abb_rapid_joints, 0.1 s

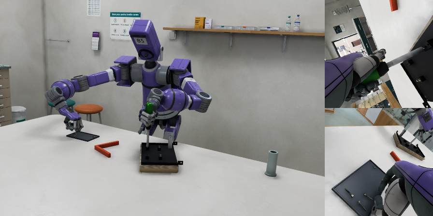R joints 109 38 -72 51 112 -83 -83, 613 -228 791, 0 0 -100, -4 100 0, 4, tips 17 33 107, 18 61 108, 7 43 74, -10 40 66. L joints 99 42 -63 94 9 -65 -15, 726 263 921, 59 73 -34, -75 65 10, 0, tips 66 -95 79, 21 -31 72, 5 -28 60, -11 -25 55. Torso joints 295. Base. Camera 2004 725 1324, -92 -31 -23, -33 94 4
T_ROB_R: MoveAbsJ [109.4,37.8,-72.5,51.1,112.3,-83.2,-83.3], vmax, fine, tool0;
T_ROB_R: g_MoveTo 3.9;
T_ROB_R: Set_thumb [17.2,33.2,106.6];
T_ROB_R: Set_index [18.1,60.7,107.9];
T_ROB_R: Set_middle [6.6,43.4,74.1];
T_ROB_R: Set_ring [-10.0,40.2,65.8];
T_ROB_L: MoveAbsJ [99.4,41.5,-62.8,94.4,8.8,-64.9,-14.5], vmax, fine, tool0;
T_ROB_L: g_MoveTo 0.0;
T_ROB_L: Set_thumb [65.5,-95.3,78.8];
T_ROB_L: Set_index [21.0,-30.7,72.4];
T_ROB_L: Set_middle [4.8,-27.7,60.4];
T_ROB_L: Set_ring [-10.5,-25.1,54.5];
Set_torso [295.0];
Set_base [0.0,0.0,0.0];

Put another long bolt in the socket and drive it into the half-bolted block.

T_ROB_R: MoveAbsJ [109.5,37.7,-72.5,50.9,112.3,-83.3,-83.4], vmax, fine, tool0;
T_ROB_R: g_MoveTo 3.6;
T_ROB_R: Set_thumb [16.9,33.4,106.9];
T_ROB_R: Set_index [17.6,60.6,108.2];
T_ROB_R: Set_middle [6.5,43.4,74.3];
T_ROB_R: Set_ring [-10.0,40.2,65.9];
T_ROB_L: MoveAbsJ [99.1,41.4,-63.1,94.3,8.4,-64.7,-14.4], vmax, fine, tool0;
T_ROB_L: Set_thumb [64.7,-95.5,79.8];
T_ROB_L: Set_index [21.7,-31.1,66.1];
T_ROB_L: Set_middle [5.1,-31.6,58.7];
T_ROB_L: Set_ring [-11.4,-28.9,50.5];
